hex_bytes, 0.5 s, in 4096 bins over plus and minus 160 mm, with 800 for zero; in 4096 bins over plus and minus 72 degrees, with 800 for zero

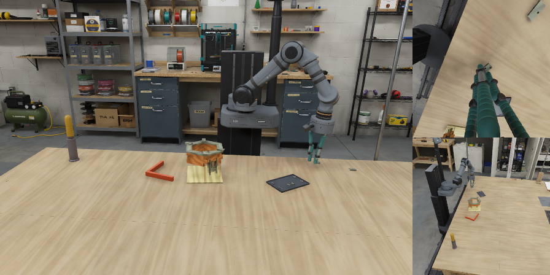R 492 558 1294, -8 100 3, 94 8 -34, 19. Base. Camera 595, 0 33 94, 100 0 0

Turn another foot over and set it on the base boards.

64A5E978FA857AB701E0A800800800
